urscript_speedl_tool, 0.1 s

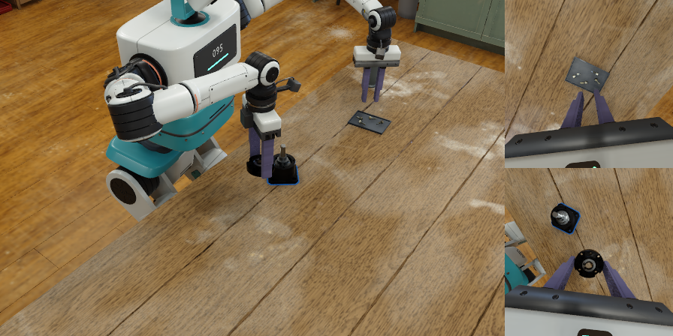R 16 834 1014, 0 100 -1, 34 0 -94, 68. L 360 909 1426, 1 100 1, -100 1 -2, 26. Base. Camera 982, 0 64 77, 100 0 0

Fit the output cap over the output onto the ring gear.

speedl(in_tool([0.162, -0.125, -0.027, -0.03, 0.03, -0.73]), a=5) # right
rq_move(139) # right
speedl(in_tool([0.000, 0.000, 0.000, 0.00, 0.00, 0.00]), a=5) # left
rq_move(203) # left
set_base([0.000, 0.000, 0.00])
